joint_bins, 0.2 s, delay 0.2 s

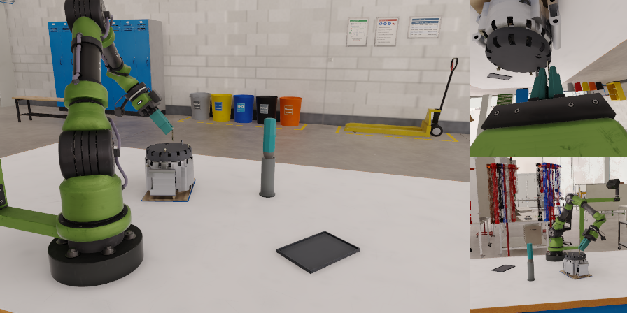R joints -36 31 -9 87 -61 87 86, 451 95 176, 18 -61 -77, 94 33 -3, 8. Camera -504 -452 383, 91 31 -26, 33 -94 1

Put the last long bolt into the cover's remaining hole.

128 129 128 128 128 127 129 1
